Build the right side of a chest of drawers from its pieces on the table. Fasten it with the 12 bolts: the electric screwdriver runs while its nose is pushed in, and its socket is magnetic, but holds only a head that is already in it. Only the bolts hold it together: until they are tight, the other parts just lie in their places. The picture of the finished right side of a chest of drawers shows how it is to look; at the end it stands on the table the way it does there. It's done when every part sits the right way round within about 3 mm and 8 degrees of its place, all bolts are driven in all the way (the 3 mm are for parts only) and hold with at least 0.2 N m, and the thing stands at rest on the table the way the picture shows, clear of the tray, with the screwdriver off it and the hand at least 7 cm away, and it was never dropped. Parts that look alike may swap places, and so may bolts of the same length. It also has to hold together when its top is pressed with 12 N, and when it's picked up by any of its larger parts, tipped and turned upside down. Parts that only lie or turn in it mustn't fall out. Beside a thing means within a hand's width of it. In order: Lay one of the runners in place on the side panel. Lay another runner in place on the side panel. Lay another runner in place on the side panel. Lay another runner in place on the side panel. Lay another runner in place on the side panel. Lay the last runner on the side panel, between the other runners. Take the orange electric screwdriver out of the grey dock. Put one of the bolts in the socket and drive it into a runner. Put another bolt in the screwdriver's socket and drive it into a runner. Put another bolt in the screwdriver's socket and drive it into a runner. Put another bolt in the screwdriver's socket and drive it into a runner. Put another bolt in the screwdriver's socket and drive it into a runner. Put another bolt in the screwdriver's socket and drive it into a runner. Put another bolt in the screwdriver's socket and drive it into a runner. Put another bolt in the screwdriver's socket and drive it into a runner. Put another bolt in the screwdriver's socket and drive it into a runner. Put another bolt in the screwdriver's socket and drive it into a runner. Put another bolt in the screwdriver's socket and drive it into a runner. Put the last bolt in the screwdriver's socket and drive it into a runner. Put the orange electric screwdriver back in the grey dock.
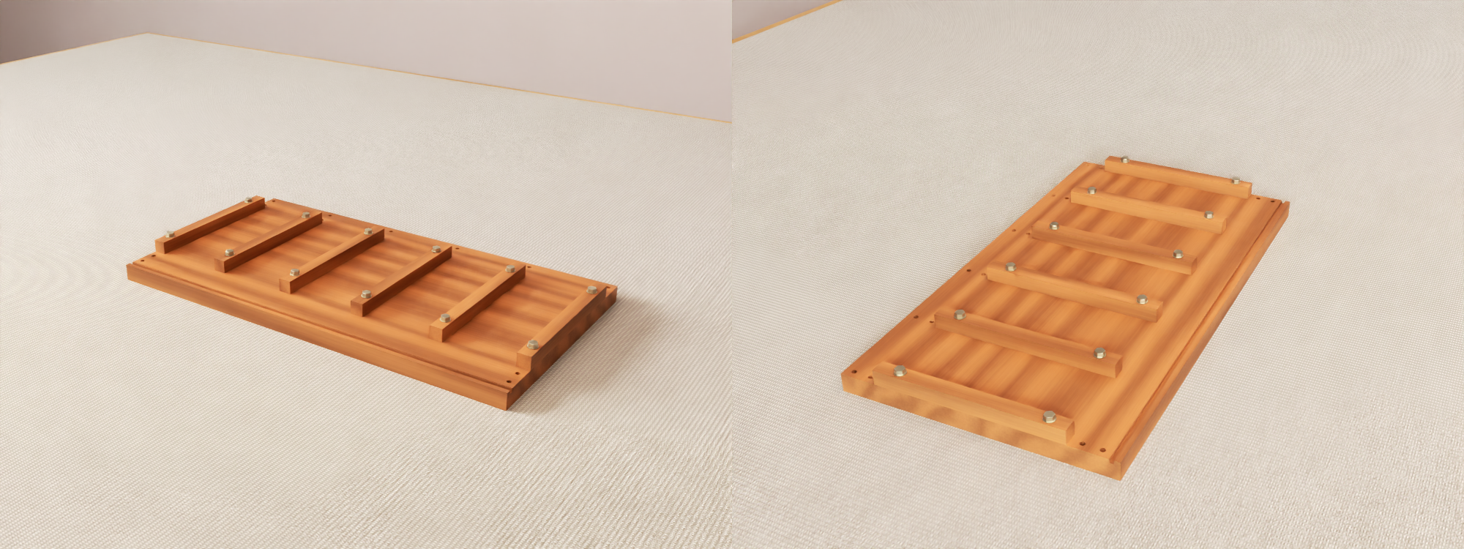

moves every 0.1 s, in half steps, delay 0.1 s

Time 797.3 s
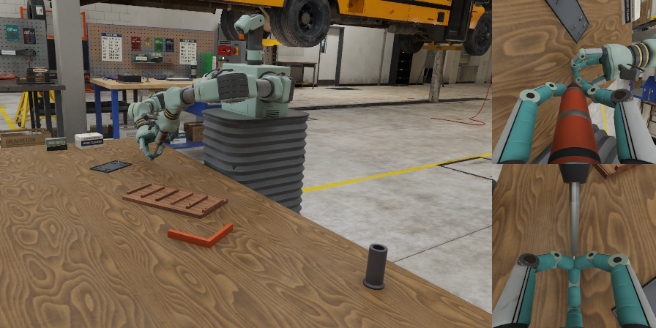C515 R406618673537574444407534484000t500492631i507504631m493504631e395571776 L417593656463575555439436547026t500521645i518490645m482489645e489532578

Rt500494501i505503501m495502501 L506490499i464520471
Ri505502501m496502501 L511484491
Rt500497501m497502501 L518476479498500498500
Rm498501501 L529470462494498495500
L541470443491496491500
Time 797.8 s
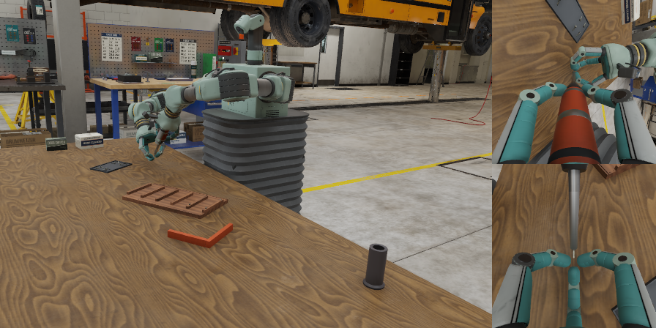C515 R406618673537574444407534484012t500486632i512507632m488507632e395571776 L418591655463575555439436547026t500521645i518490645m482489645e491531577

R502498500 L555474420485494487500e560460477
R502500502 L567478401481492482500
R495506506504502498500 L574480390480492478500
R485508509508508497500 L578480384478490476500
R467510507519522494500 L580482385476490476500e578456485
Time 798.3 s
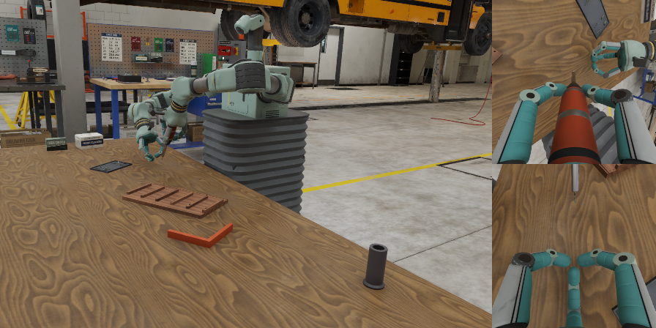C515 R406619674537575444407534484013t500486632i513507632m487507632e395571776 L429587637469584545431448550026t500521645i518490645m482489645e503523573

R449504504531536489500 L580484383476488476500
R428496496548556484500 L580484383474488478500
R411488486558572481500 L580484383474488478500
R399480481564586481500 L578484382474488478500e564464498
R396478477566594484500 L580486383474488478500
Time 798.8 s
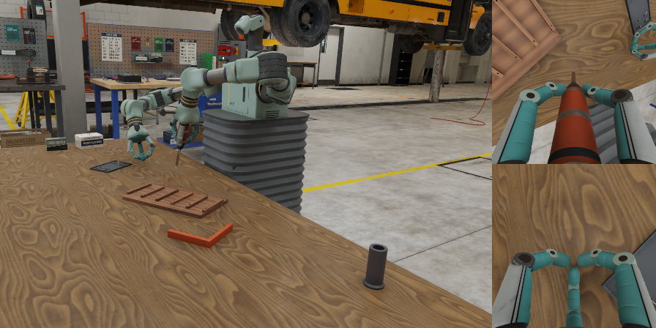C515 R393619673529585455412542522013t500485632i513507632m487507632e392568770 L444585614479594529421467551026t500521645i518490645m482489645e519516570

R394476477563600489500 L581486381474488478500
R394478477561602493500 L581486381474488478500i464519471
R393478479556604501500 L581486381474488480500
R395480479554604505500 L578488386474488480500e550498500
R403486482547598510500 L569498400475490482500
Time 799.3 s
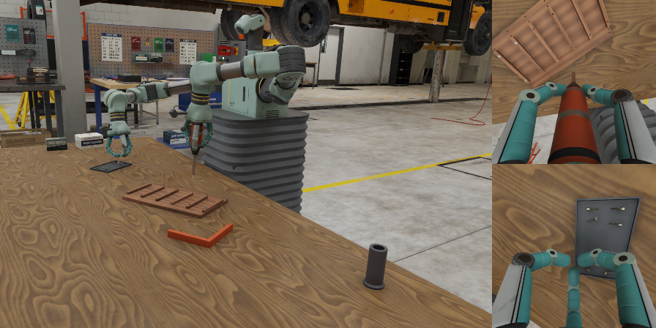C515 R372616669513597480453524585013t500485632i513507632m487507632e386557751 L460583590491599512414487549026t500521645i518490645m482489645e532511570

R415492485539588511500 L555510420479492486500e527526492
R437502488529566513500 L535524447485494491500
R456508494519546510500 L521530470
R478510498 L509526487
R490508501504512504500 L504516498
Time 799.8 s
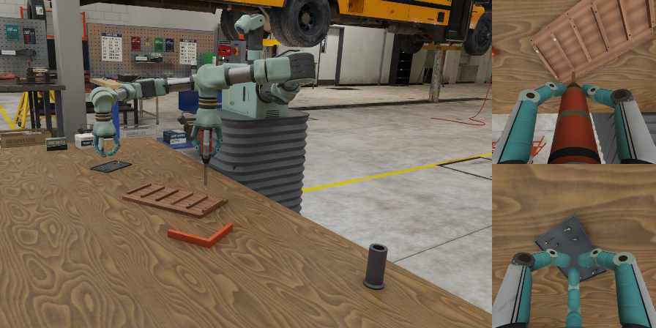C515 R357616666501600499500501600013t500485632i513507632m487507632e386551732 L469587576498600501411498545026t500521645i518490645m482490645e539515569

L502504502
hold
hold
hold
hold
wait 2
